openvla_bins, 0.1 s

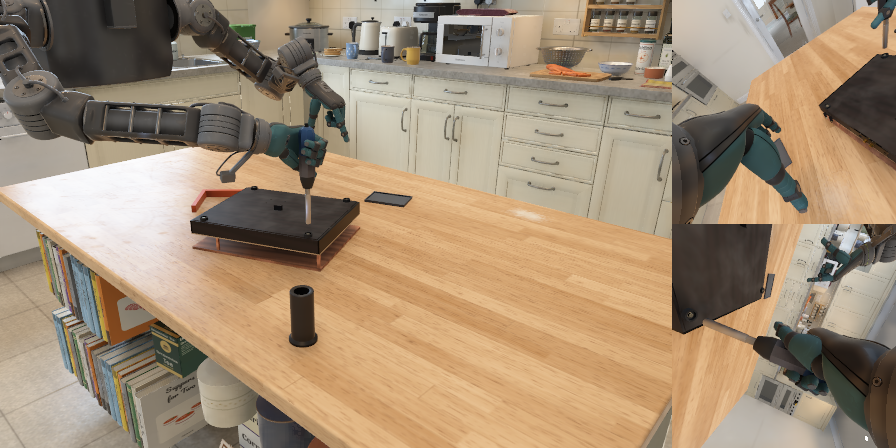R -6 -112 1052, 91 40 -12, 27 -33 91, 0, tips 66 96 78, 21 32 75, 5 29 62, -11 30 63. L -23 -231 1434, 0 92 38, -85 -20 49, 72, tips 15 13 123, 15 -106 124, 6 -44 75, -10 -40 66. Base. Camera 521, -1 -92 -38

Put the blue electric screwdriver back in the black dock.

128 128 128 128 128 128 0 128 128 128 128 128 128 128 128 128 128 128 128 128 128 128 128 128 128 191 128 128 128 128 128 128 128 128 128 128 128 128 128 128 128
